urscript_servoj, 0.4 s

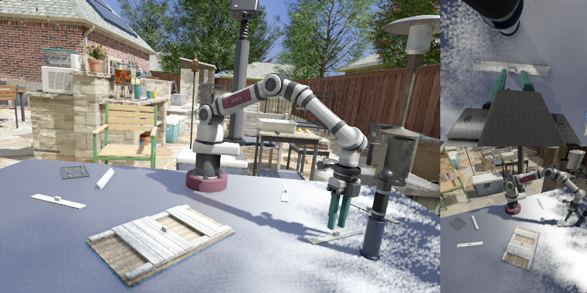R joints -49 60 64 -18 67 5, 341 395 41, 0 -1 -100, 44 -90 1, 30. Camera 1064 57 396, -98 -1 -21, -3 100 7
servoj([-0.8593, 1.0438, 1.1158, -0.3182, 1.1642, 0.0880])
rq_move(160)

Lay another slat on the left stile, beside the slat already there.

servoj([-0.8656, 1.0516, 1.1086, -0.3111, 1.1495, 0.0918])
